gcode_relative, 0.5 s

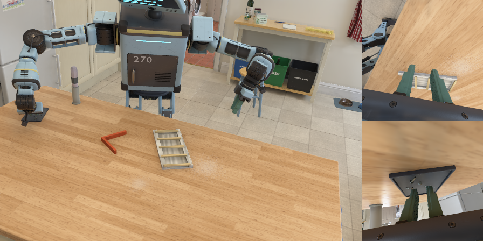R 231 -596 790, -73 -12 -67, 16 -99 0, 17. L 422 383 951, 0 -35 -94, 100 -3 1, 30. Base. Camera 1827 -47 1665, -87 11 -48, 8 99 8

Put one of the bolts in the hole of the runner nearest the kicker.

T1 G91 G1 X-0.3 Y0.5 Z-11.2 A0.0 B0.0 C-0.3 S16.6
